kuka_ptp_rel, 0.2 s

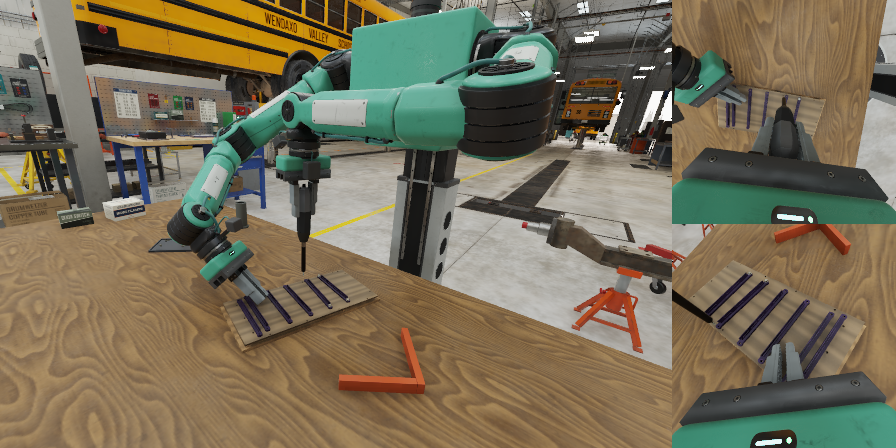R joints 52 29 -80 72 -71 65 -92, 550 -66 791, -33 63 -71, 89 46 0, 7. L joints 73 12 -92 108 -108 91 -10, 427 -59 959, 0 0 -100, -96 28 0, 30. Torso joints 729. Base. Camera 887 406 1155, -74 -59 -33, -64 77 4

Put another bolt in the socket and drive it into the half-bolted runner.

R: GRIP(8.7)
L: PTP_REL {A1 -0.32, A2 0.03, A3 -0.35, A4 0.34, A5 -0.43, A6 -0.18, A7 0.39}
L: GRIP(19.8)
